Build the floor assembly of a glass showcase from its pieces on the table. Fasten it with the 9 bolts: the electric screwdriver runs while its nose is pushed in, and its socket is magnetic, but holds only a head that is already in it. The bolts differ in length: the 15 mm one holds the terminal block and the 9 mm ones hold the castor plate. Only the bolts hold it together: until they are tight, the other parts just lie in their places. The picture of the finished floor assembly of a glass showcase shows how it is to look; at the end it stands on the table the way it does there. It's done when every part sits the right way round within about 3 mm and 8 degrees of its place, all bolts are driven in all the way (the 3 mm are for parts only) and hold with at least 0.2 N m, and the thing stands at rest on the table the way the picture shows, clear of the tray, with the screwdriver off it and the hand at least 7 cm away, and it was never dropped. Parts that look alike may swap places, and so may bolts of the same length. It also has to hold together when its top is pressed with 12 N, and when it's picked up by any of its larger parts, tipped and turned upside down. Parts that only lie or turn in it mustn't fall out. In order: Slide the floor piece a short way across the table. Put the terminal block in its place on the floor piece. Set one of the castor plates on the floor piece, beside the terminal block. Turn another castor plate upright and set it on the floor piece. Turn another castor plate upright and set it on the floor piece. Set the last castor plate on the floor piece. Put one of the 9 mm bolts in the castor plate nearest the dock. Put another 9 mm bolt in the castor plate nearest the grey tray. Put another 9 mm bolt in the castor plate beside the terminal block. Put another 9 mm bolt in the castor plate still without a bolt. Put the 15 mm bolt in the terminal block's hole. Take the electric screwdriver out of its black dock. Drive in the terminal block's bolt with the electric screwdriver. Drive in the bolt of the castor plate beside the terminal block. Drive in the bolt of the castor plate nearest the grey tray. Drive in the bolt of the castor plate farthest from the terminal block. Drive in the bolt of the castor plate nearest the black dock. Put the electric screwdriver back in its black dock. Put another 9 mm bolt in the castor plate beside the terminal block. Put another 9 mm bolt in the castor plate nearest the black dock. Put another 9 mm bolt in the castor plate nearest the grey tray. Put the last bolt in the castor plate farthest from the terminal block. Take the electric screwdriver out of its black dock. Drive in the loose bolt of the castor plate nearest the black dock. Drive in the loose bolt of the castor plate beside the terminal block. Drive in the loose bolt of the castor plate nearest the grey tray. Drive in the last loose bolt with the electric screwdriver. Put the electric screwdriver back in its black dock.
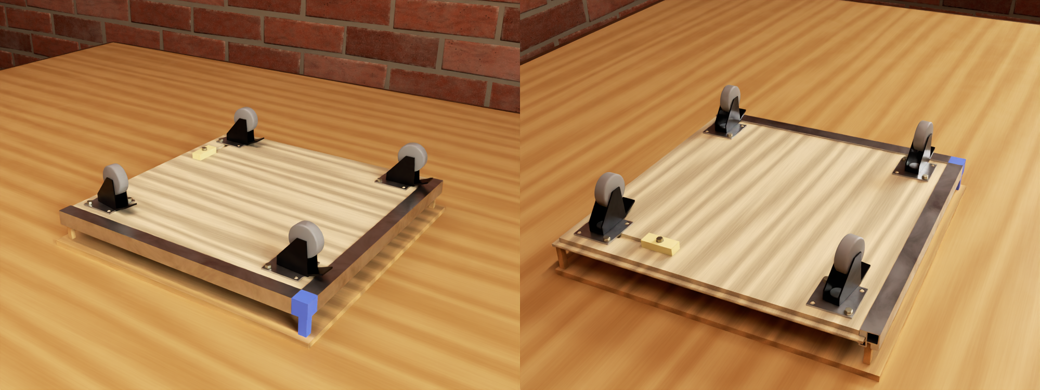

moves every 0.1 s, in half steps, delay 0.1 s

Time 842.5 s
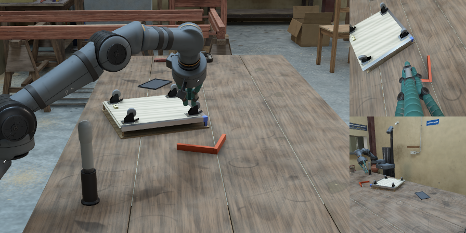C520 R511632637502577563588469535013e460576562

B501437500
B501441500
B502446501
B502453501
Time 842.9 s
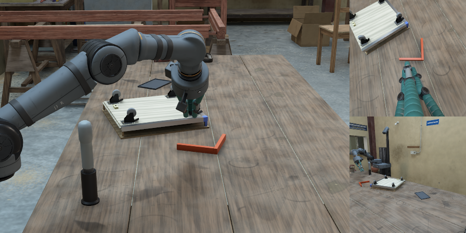C520 R511632610502577564588469535013e460576534

B501462501
B500471500
B500481500
B500491500
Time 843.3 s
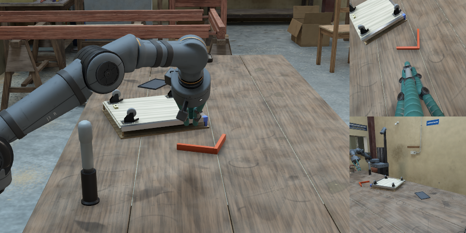C520 R511632594502577564588469535013e460576516

hold
hold
hold
hold
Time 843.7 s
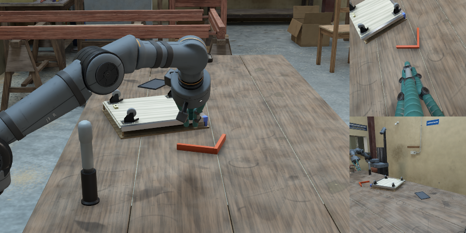C520 R511632594502577563588469535014e460576514

hold
hold
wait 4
R498498499499502502540
R492496494497504503540
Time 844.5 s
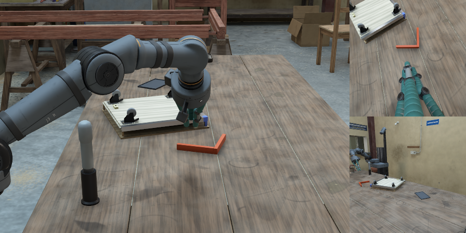C520 R511632593502577563588469535013e460576514

R482490488495508506540
R471482482492514509540
R460476473489518514538
R447468464485524519500
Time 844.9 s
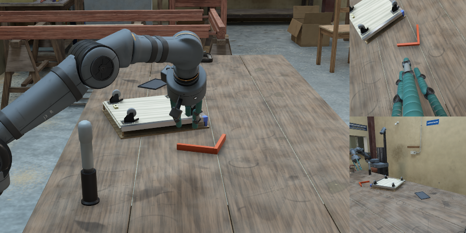C520 R508630591502580560592475530041e457571513

R436464458482530522500
R429462455481534523500
R428462452480536522500
R428462452478536521500
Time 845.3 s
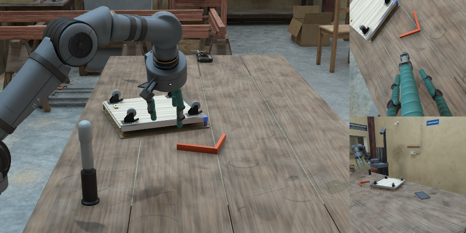C520 R494623582502586550599492511069e447558508

R428460452478536521500
R432462450479538519500
R434464451478538518500
R434464451477538515500
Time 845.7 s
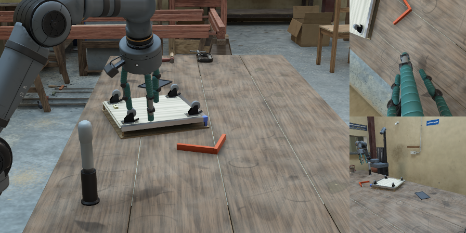C520 R479614571501593536598505482070e435548504

R433462453479540514500
R430458453479540514500
R431458454477540512500
R432462457477540509500
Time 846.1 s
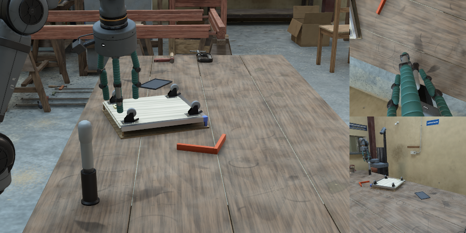C520 R464605560501598521587510453070e425542501

R433470458478538508500
R442482463482534506500
R454498471485528503500
R466514478487520503500
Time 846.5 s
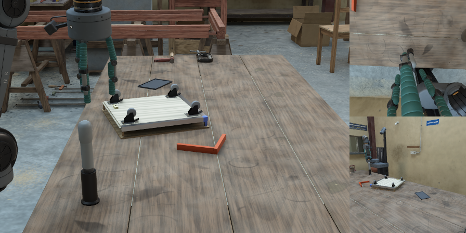C520 R450598551500600507570505428070e417539499

R476524485492514504500
R488530493495506503500
R495528496497502500500
R500522500
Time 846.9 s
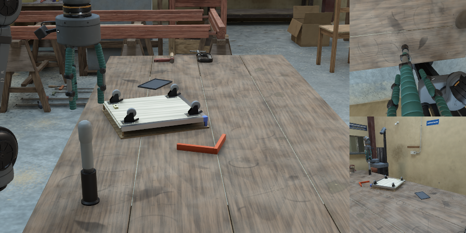C520 R445603548499600501561501421070e415538498

R500514500
R500508500
hold
hold
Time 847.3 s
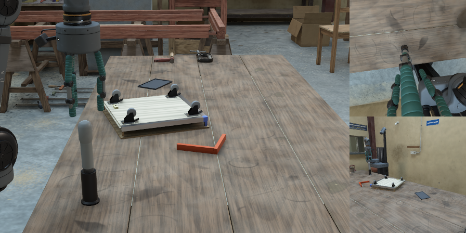C520 R445607547499600500561500421070e414538497

hold
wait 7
R500506500
R500514500
R503524500
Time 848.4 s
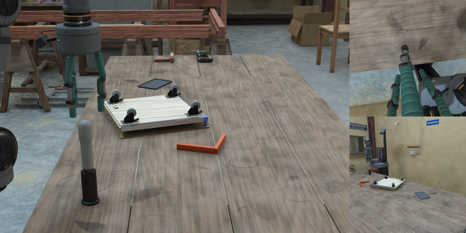C520 R445607548499600500561500421070e414538497

R504534501
R503546500
R502556501
R503558500
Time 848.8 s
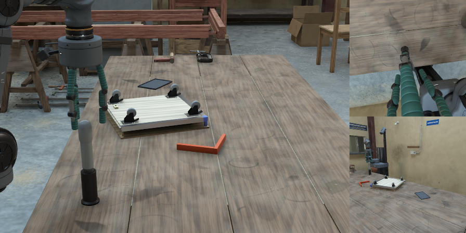C520 R446615548499600500561500421070e415539497

R501552498502500501500
R501542498
R501534498
R500522500
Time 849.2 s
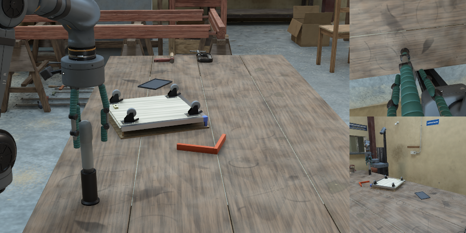C520 R446627547499600500561501420070e417539499

R500514500
R498508499
R500504500
hold
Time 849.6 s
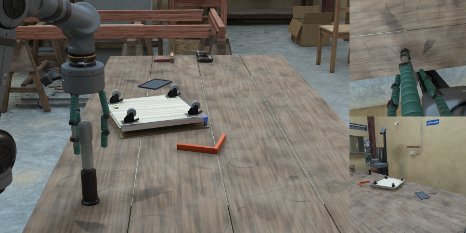C520 R446630547499600500561501420070e417540499

hold
R500500500500500500460
R500500500500500500460
R500500500500500500460
R500500500500500500460
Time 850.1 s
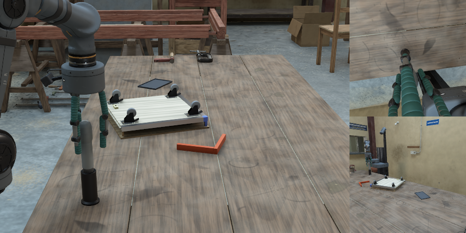C520 R446630547499600500561501420058e417540499

R500500500500500500466
hold
hold
hold
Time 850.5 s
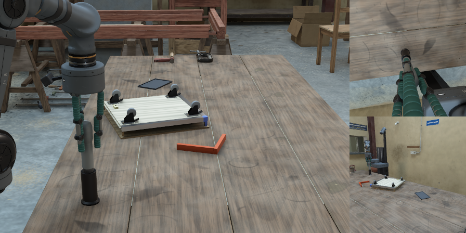C520 R446630547499600500561501420035e417540499

hold
hold
hold
R498496499
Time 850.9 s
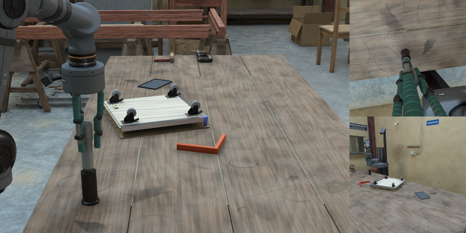C520 R446630547499600500561501420035e417540499

R498490499
R498480499
R501466498
R501452498
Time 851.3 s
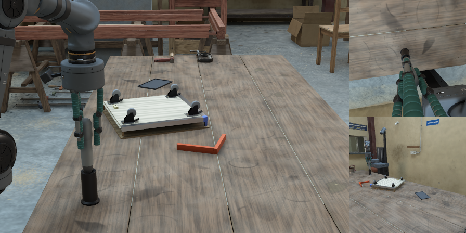C520 R446627547499600500561501420035e417539498

R500440500
R500432500
R500424500
R499426502
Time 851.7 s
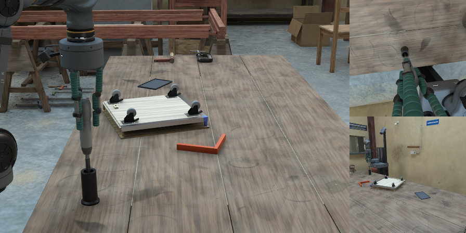C520 R446614547499600501561501421035e415538497

R499432502
R500448503
R499464502
R499482502
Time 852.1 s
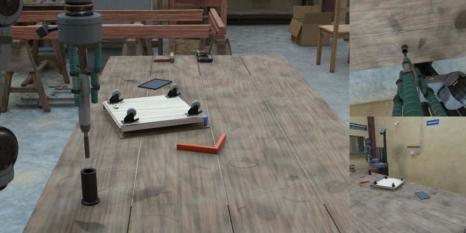C520 R446600547499600501561501421034e415538498

hold
R500498500
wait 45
B500501500
B500507500
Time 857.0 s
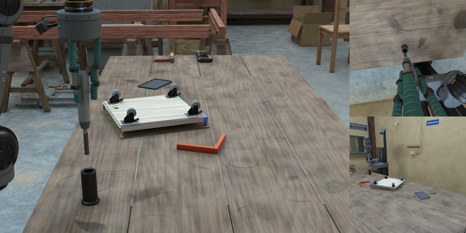C520 R446599548499600500561501421034e415538499

B500515500
B500525500
B499533500
B499541500
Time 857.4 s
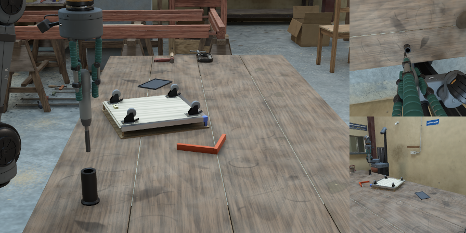C520 R446599553499600501561501421034e415538505

B499548500
B498554500
B499558501
B499562501
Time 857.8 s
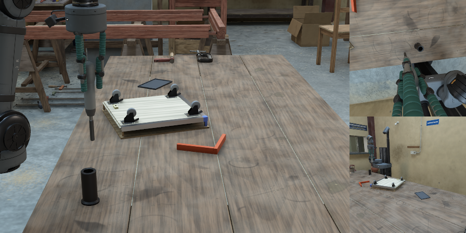C520 R445599574499600500561501421034e414538526

B498566500
B498568500
B499568500
B499568500
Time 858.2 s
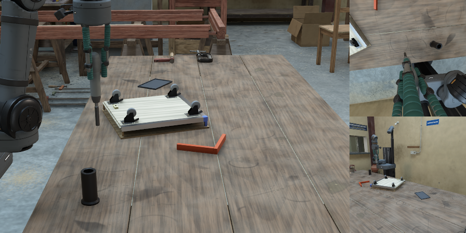C520 R445599604499600500561501421034e414538555

B498566500
B498563501
B499559501
B499554500
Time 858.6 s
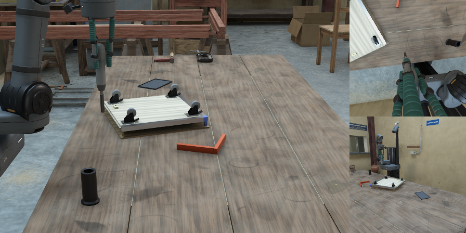C520 R444599633499600500561501421034e413538585

B499548500
B500541500
B499534500
B499525500
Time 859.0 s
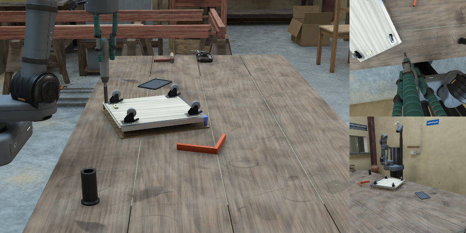C520 R444599655499600500561501421034e413538606

B500517500
B500508500
hold
hold
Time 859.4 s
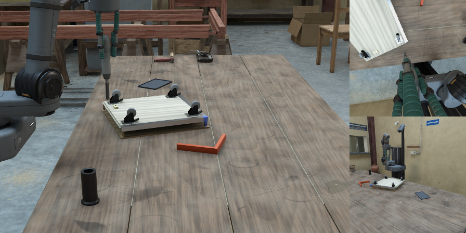C520 R444599663499600500561501421034e413538615

hold
hold
hold
hold
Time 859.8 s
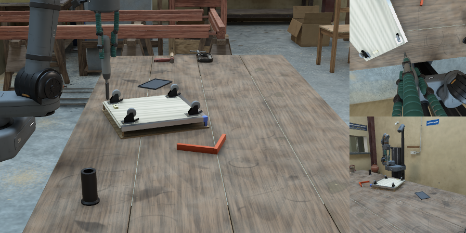C520 R444599663499600500561501421034e413538614

hold
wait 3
R503500500
R511502499500496500500
R523508501498492499500
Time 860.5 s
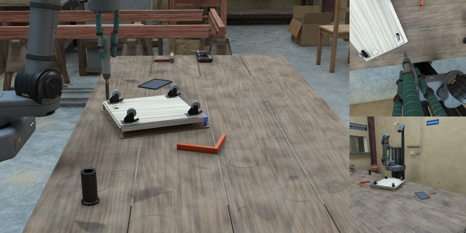C520 R444599663499600500561501421034e413538614

R534518499498488499500
R540528499498484499500
R542538498498484499500
R540544499498486499500
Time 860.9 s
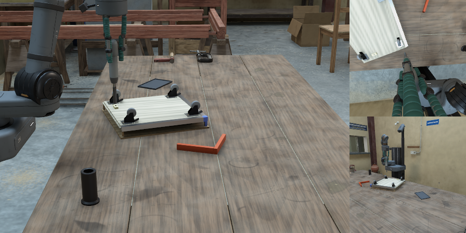C520 R451603663499600499568500427034e417540617

R530546498498490499500
R518542500500494500500
R507534501500496500500
R500524500
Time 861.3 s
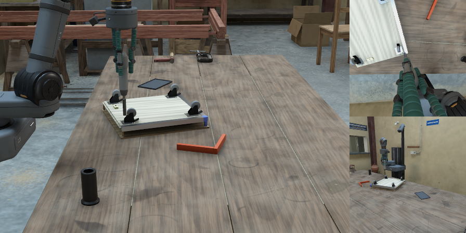C520 R458614663499600498574499432034e421541618

R497512500
R497504500
R500500500
hold
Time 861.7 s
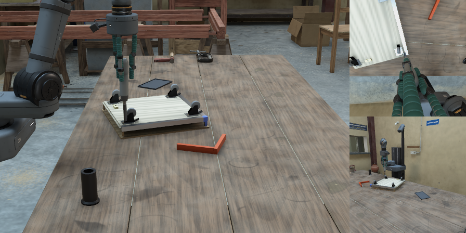C520 R458618663500600498574499433034e421542618

hold
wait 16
R497498503500504500500
R496498505500508500500
R495500506500510500500
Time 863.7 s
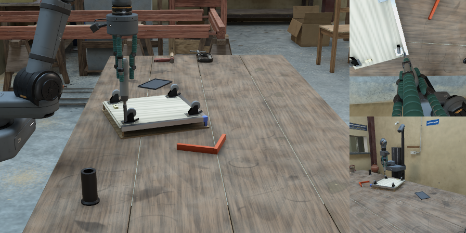C520 R458618663500600498573499432034e421542618

R492500506500512500500
R491500508500512500500
R494500508500512500500
R495500506500510500500
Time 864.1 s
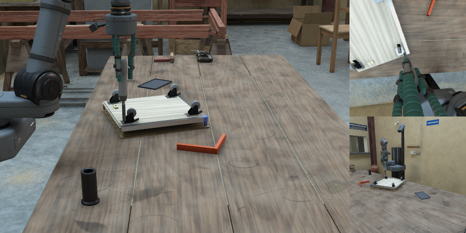C520 R456618664499600498568499427034e421542619

R496500505500506500500
R497502500
R498504499
R500504500
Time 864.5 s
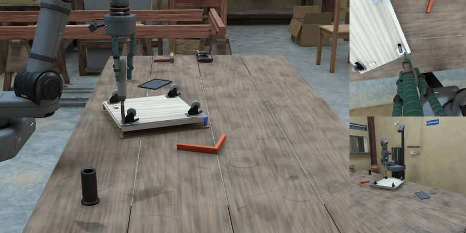C520 R455619666499600497564499423034e420542620

R500502500
R500502500
R500502500
R500498500
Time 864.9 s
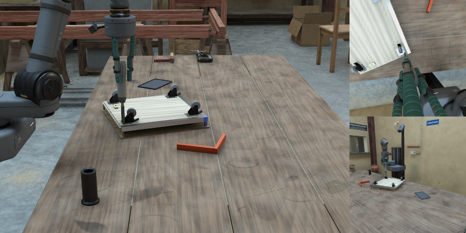C520 R455620666499600497563499423034e421542620

hold
hold
hold
hold
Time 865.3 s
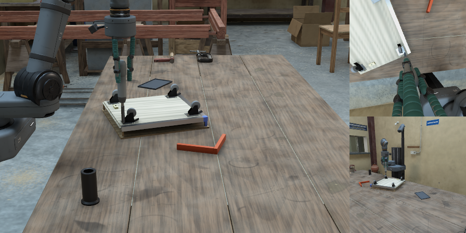C520 R455620666499600497564499423034e421542620

hold
hold
hold
R497498500
